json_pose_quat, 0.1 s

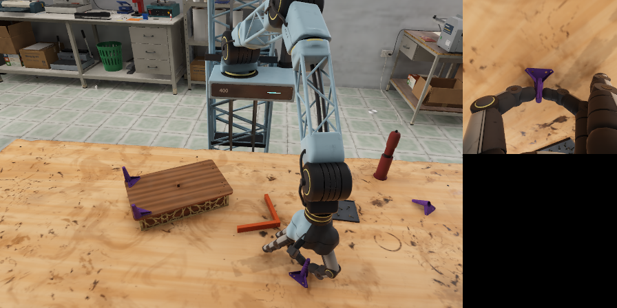R 850 222 27, 0 1 -100, -67 -75 0, 9, tips 0 -19 157, 30 107 171, 0 13 160, -30 110 169. Camera 1359 60 702, -83 -6 -56, -8 100 2
{"arm": {"position": [0.850, 0.222, 0.027], "rotation": [0.003, -0.934, 0.357, 0.000], "gripper": 0.009, "thumb": [0.000, -0.019, 0.157], "index": [0.030, 0.107, 0.171], "middle": [0.000, 0.013, 0.160], "ring": [-0.030, 0.110, 0.169]}}

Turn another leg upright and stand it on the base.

{"arm": {"position": [0.850, 0.222, 0.031], "gripper": 0.000, "thumb": [0.000, -0.016, 0.156], "index": [0.030, 0.111, 0.168], "middle": [0.000, 0.008, 0.157], "ring": [-0.030, 0.111, 0.168]}}
